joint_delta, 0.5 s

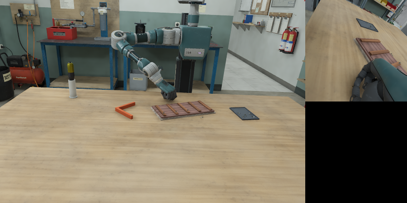R joints 81 74 -111 119 103 -31 -31, 391 -158 -4, -11 13 -99, 48 88 6, 0, tips 18 40 106, 19 52 108, 7 43 69, -10 41 61, -21 40 55. Torso joints 599. Base. Camera 1688 -298 527, -92 3 -38, 1 100 4

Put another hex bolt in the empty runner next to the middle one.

R539496511536413478591501t499501499i500498499m500500501r500500501l500500501
